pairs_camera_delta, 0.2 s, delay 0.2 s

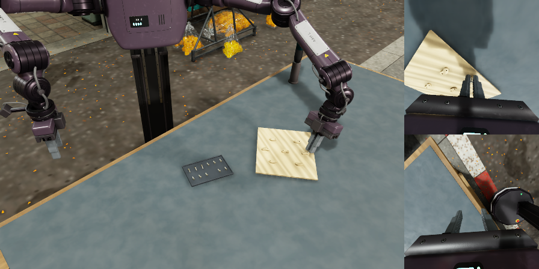R -421 41 923, 1 77 63, -23 -62 75, 44. L 379 48 1107, -28 85 46, 55 53 -64, 6. Base. Camera 772, -1 -77 -64

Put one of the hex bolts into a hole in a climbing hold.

R: position x=+0 y=+0 z=+0 rotation rx=+0.0 ry=+0.0 rz=-0.1 | L: position x=+0 y=+5 z=+2 grip=-6 | base forward=+0 left=+0 turn_left=+0.0
